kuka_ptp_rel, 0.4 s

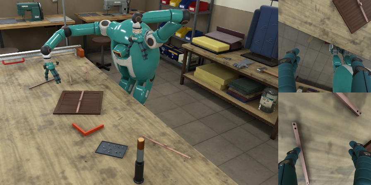R joints 81 67 -71 75 96 -73 -68, 562 -330 39, -1 14 -99, -3 99 14, 126, tips 0 -74 145, 12 73 146, -12 73 146. L joints 20 131 22 121 -46 85 -47, 330 290 340, 0 0 -100, 0 -100 0, 126, tips 0 75 145, 12 -74 147, -12 -74 147. Torso joints 435. Base. Camera 1582 1236 890, -72 -52 -47, -61 79 5

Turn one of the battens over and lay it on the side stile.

R: PTP_REL {A1 0.20, A2 -0.24, A3 -0.90, A4 -0.22, A5 0.23, A6 0.73, A7 -0.04}
L: PTP_REL {A1 0.06, A2 -0.01, A3 0.00, A4 -0.01, A5 0.01, A6 0.04, A7 0.01}
